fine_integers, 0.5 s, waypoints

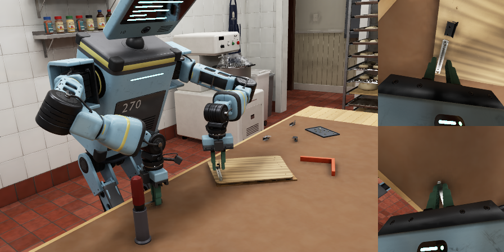R 373 -200 775, -1 0 -100, 95 -32 -1, 10. L 430 74 813, 1 0 -100, 72 69 1, 23. Base. Camera 1190 -922 1352, -64 71 -29, 75 65 -6
37286,-19998,77535,-25496,-18215,58,996,42972,7397,81312,12269,28865,63,2281,0,0,0

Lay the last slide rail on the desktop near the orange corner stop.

38682,-18341,84000,-24954,-18374,516,0,42370,1075,89293,14661,22975,2804,2281,-5,12,0
